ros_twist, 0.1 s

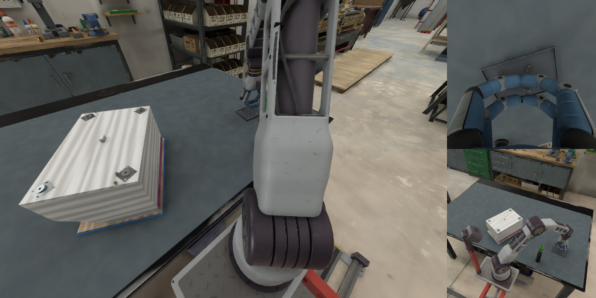R 743 -418 38, -4 -5 -100, -39 -92 6, 0, tips 18 -7 130, 18 6 130, -18 9 131, -18 -8 131. Base. Camera 311 138 435, 53 -45 -72, -65 -76 0

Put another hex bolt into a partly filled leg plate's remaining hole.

twist: {linear: {x: -0.012, y: 0.152, z: 0.042}, angular: {x: 0.03, y: 0.35, z: 1.19}}
gripper: {position: 0.000}
thumb: {thumb_x: 0.000, thumb_y: 0.000, thumb_z: 0.000}
index: {index_x: 0.000, index_y: 0.000, index_z: 0.000}
middle: {middle_x: 0.000, middle_y: 0.000, middle_z: 0.000}
ring: {ring_x: 0.000, ring_y: 0.000, ring_z: 0.000}
cmd_vel: {linear: {x: 0.000, y: 0.000}, angular: {z: 0.00}}
